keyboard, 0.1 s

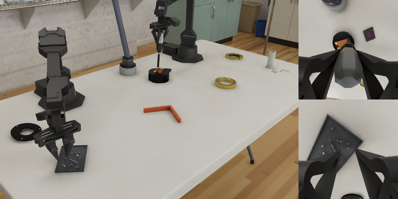R -284 659 875, -1 100 1, -73 0 -69, 30. L 66 497 1686, -3 100 -4, 63 5 77, 33. Camera 703, 1 45 89, 100 -2 0

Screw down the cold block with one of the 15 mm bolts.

L> x4
